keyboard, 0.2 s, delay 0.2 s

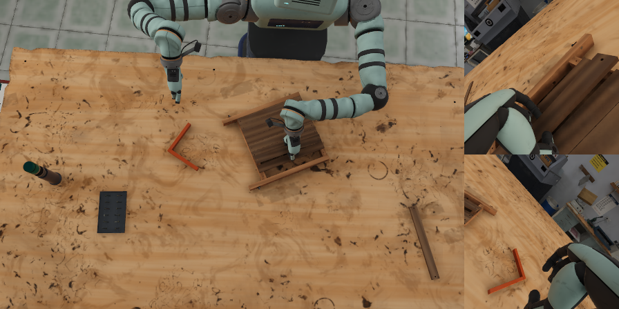R -163 1225 522, 0 100 1, -4 1 -100, 20, tips 13 17 91, 14 62 91, 6 37 62. L 208 1429 388, -10 99 12, -33 -15 93, 12, tips 14 -22 90, 15 -56 91, 5 -38 53. Base. Camera 1466, 1 97 25, 100 -1 0

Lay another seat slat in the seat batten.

L> d1 f1 s1 k3 l1 x12
